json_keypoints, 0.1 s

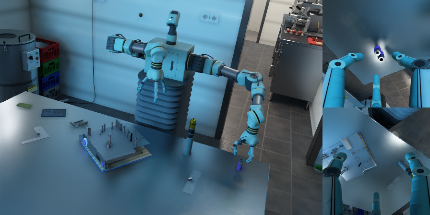R 448 69 315, 0 0 -100, 0 100 0, 142, tips 0 -82 147, 71 41 147, -71 41 147. L 432 619 88, 0 0 -100, 1 -100 0, 73, tips 0 50 147, 36 -21 147, -36 -20 147. Base. Camera 1908 573 1025, -85 -26 -46, -35 93 11
{"right": {"points": [448.3, 69.3, 434.6, 448.1, -11.7, 314.6, 448.0, 150.4, 314.6], "thumb": [0.0, -81.8, 146.7], "index": [70.7, 40.7, 146.7], "middle": [-70.8, 40.7, 146.7]}, "left": {"points": [431.7, 618.0, 208.3, 431.7, 572.3, 88.1, 431.3, 664.9, 88.5], "thumb": [0.0, 49.9, 147.0], "index": [36.3, -20.9, 147.0], "middle": [-35.7, -20.2, 147.0]}, "base": [0.0, 0.0, 0.000]}

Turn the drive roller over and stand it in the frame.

{"right": {"points": [448.1, 69.1, 434.6, 448.0, -11.8, 314.5, 447.8, 150.3, 314.7]}, "left": {"points": [431.7, 617.8, 208.2, 431.7, 577.3, 88.0, 431.3, 659.4, 88.4], "thumb": [0.0, 38.9, 147.0], "index": [33.3, -19.1, 147.0], "middle": [-32.7, -18.5, 147.0]}, "base": [-0.1, -0.1, 0.000]}
